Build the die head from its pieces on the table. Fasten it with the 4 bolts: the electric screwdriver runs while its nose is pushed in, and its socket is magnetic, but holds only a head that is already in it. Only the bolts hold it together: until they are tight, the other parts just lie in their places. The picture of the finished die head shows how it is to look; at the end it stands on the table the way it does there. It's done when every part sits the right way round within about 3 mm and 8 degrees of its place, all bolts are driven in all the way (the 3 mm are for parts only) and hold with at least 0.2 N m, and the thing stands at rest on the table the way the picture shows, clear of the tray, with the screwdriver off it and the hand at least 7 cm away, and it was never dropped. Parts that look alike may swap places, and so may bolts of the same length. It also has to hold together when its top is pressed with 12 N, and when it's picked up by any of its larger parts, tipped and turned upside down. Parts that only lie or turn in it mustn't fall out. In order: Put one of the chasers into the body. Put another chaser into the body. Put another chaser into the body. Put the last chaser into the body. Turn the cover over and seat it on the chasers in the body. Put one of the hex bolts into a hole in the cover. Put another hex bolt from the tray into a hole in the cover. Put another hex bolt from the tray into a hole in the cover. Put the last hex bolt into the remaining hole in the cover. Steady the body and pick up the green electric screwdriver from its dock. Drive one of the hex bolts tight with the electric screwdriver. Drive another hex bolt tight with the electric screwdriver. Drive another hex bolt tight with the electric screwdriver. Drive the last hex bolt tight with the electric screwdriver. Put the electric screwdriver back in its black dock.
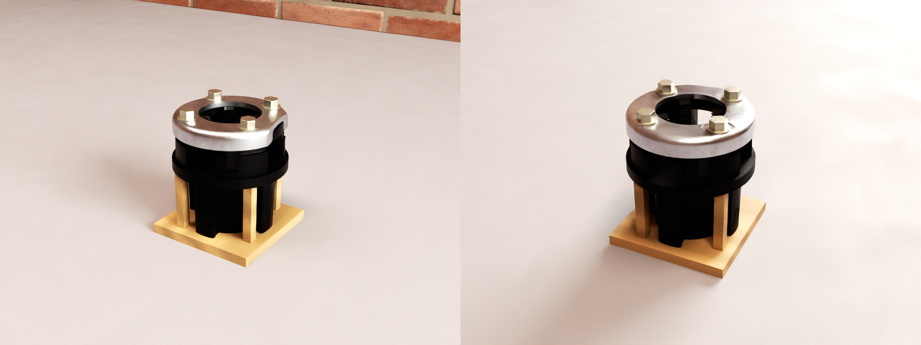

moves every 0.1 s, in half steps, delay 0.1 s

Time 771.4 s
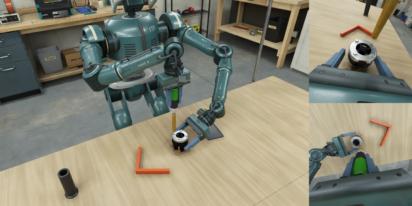C534 R514624431500600500410500456030e444596438 L520673429421546459454499589091e580613516

hold
R500494500 L500498500
R498484501 L500496500
R497470500e496470498 L505490504
R492456496e488448497 L521482511
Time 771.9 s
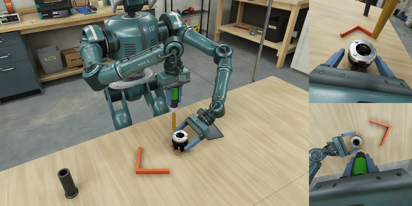C534 R514623431500600500410500456030e444596438 L520673429421546460454499589091e580613516

R479452489e472438494 L536472520e528480526
R453466476e447442490 L545472526
R429484461e423450492 L549472528500500500500
R415488452e409450494 L554464524e530472535
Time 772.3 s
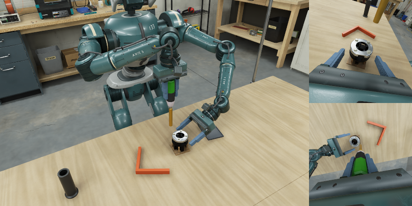C534 R509615428500600500410500456030e438585436 L526669432421546459454500589091e585609520

R408494450e408460498 L555466528
R410498449 L558464529
R412500449 L559464530
R411498450e430504504 L560458529
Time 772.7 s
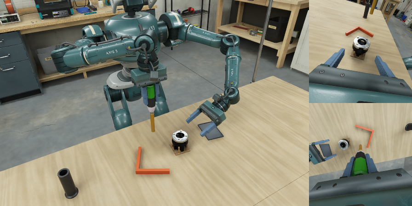C534 R491614418500600500410500456030e420577436 L538661438421546459454500589091e591604528

R410498453 L554464527
R410498453 L539474521
R409502451 L523484513
R410500449 L509492505
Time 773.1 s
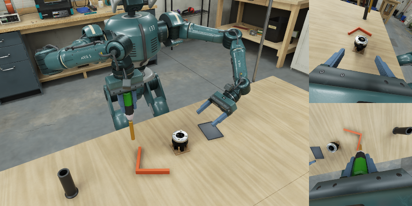C534 R472614408500600500410501455030e405579437 L549654443421546459454500589091e595599536

R410498449e451502515
R410496449
R410496449
R408498450
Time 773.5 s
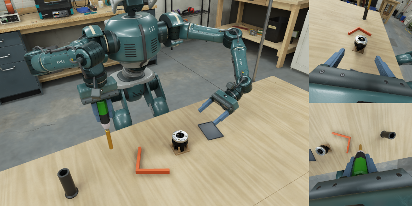C534 R453614397500600500410501456030e394580440 L550653444421546459454500589091e595599537

R409500451
R411498450e477498510
R411496450
R412494455
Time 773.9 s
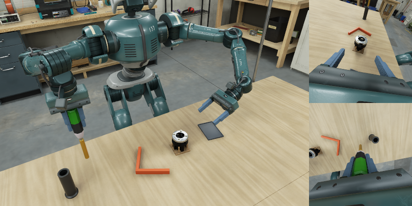C534 R433614386501600501410501456030e388581443 L550653444421546459454500589091e595599537

R419498461
R446508473
R478516484
R495512494
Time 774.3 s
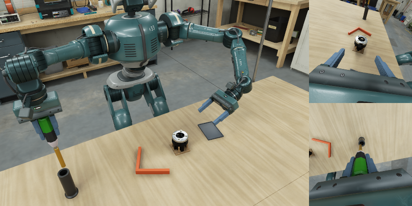C534 R417615378501600500410501456030e386582443 L550653444421546459454500589091e595599536

hold
hold
hold
hold
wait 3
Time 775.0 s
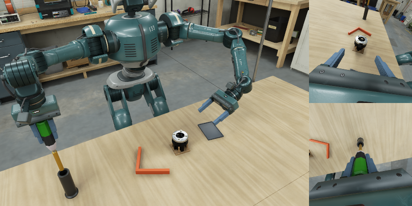C534 R417616378500600500410500456030e386582443 L550653444421546459454500589091e595599536

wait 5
R500500500
R500504500
R500512500
R500522500
R500530500498500501500
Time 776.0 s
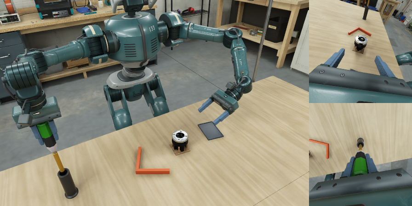C534 R417618377500600500410500456030e386583443 L550653444421546459454500589091e595599536

R500540500
R497550500e491512505
R497562500 Le499496498
R500564500e491520502
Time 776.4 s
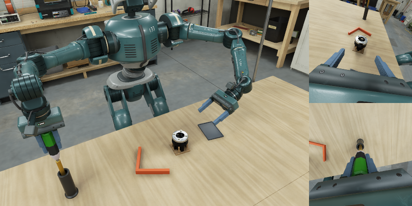C534 R416628377500600500410499456030e384585444 L550653444421546459454500589091e595599537

R501564502
R500562500
R502540499
R503522500
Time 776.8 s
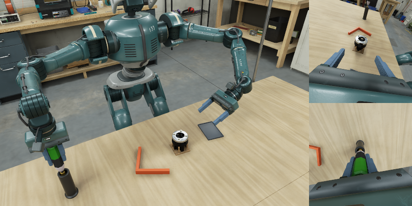C534 R417641377500600500410500456030e382590445 L550653444421546459454500589091e595599536

R501508502
hold
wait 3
R500498500
R500502500
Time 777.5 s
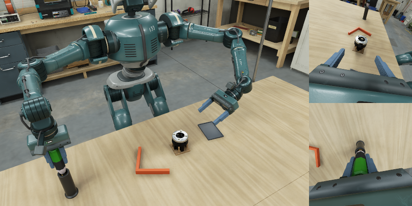C534 R417643377500600500410500456030e382591445 L550653444421546459454500589091e595599536

R500504500502502499500
R503508500
R503508500
R500508500
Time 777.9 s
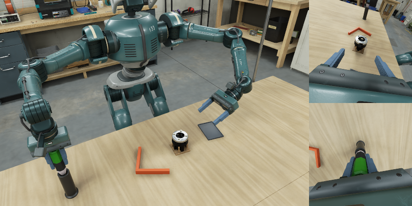C534 R417645377500600500410500456030e383592444 L550653444421546459454500589091e595599536

R500508500
R500506500
R500502500
R499500498
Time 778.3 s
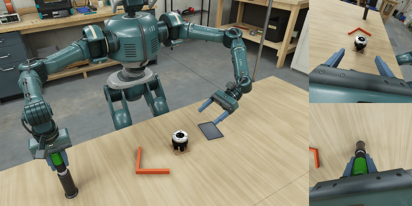C534 R417647377500600501410501456030e383592444 L550653444421546459454500589091e595599536

hold
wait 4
R499502498498500501526
hold
hold
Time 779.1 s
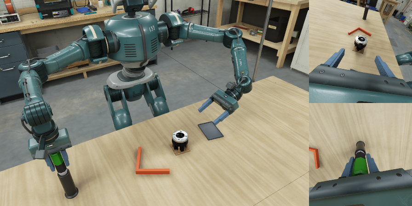C534 R417647377500600500410500456039e383592444 L550653444421546459454500589091e595599536

hold
hold
hold
R501496502
R501484502
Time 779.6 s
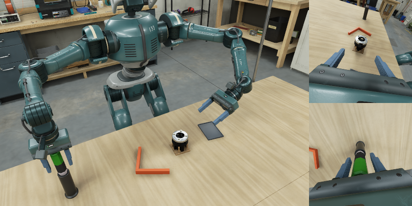C534 R417647377500600500410500456056e383592444 L550653444421546459454500589091e595599536

R502466499
R502444499
R502426499
R498420501
